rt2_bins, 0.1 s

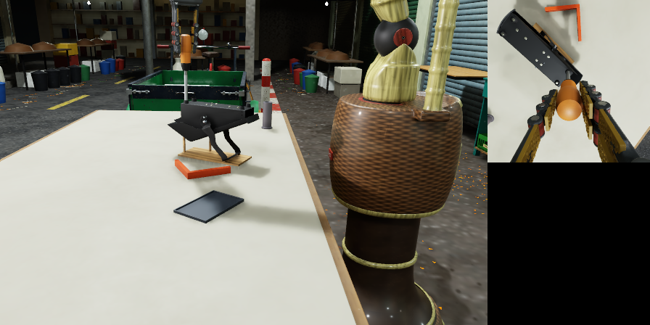R 677 16 351, 5 -2 -100, 91 41 3, 36. Base. Camera 457 1288 400, 3 -95 -31, -100 -3 1

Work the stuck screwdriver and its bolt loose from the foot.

0 128 128 128 128 128 128 216 128 128 128
